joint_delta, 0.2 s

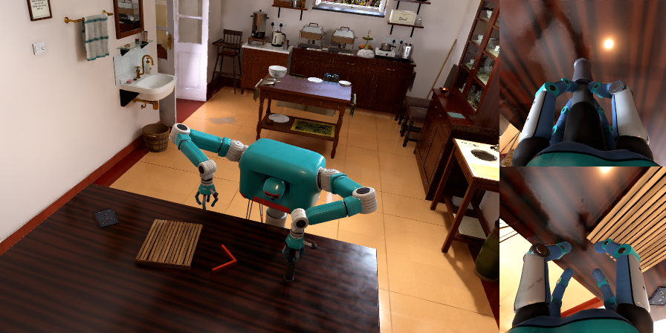R joints 99 81 -89 132 102 -77 142, 348 -268 930, 0 1 -100, 30 -95 -1, 50, tips 0 -31 123, 32 0 123, 0 32 123, -31 0 123. L joints 100 67 -98 111 -78 70 101, 441 249 895, 1 0 -100, 76 65 0, 23, tips 0 19 122, 18 0 122, 0 -18 122, -18 0 122. Torso joints 372. Base. Camera 1720 569 2069, -80 -36 -49, -45 89 8

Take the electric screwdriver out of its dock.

R502499501497503498498500t500500500i500500500m500500500r500500500 L485496505498491500501485t500478486i468500478m500531479r531500478 T499 B500500500
